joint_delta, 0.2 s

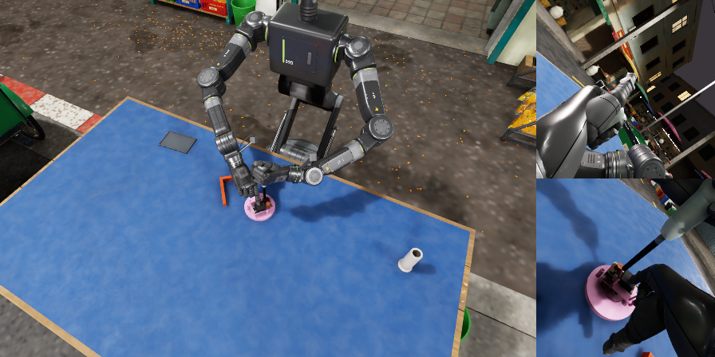R joints 77 11 -82 57 87 -44 -20, 616 45 53, 4 7 -100, 51 86 8, 69, tips 15 -10 124, 15 104 124, 6 43 74, -10 40 66, -21 39 59. L joints 65 36 -72 72 20 34 141, 615 57 265, -12 -97 23, -99 9 -14, 0, tips 68 -94 79, 21 -42 82, 6 -32 72, -11 -29 68, -28 -41 71. Torso joints 254. Base. Camera 1176 413 1065, -52 -27 -81, -45 89 -1

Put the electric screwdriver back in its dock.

R516503504511498481515499t500500500i500499500m500500500r500500500l500500499 L504503499505499496502500t496498501i500500495m500498494r500498496l500500499 B500500500
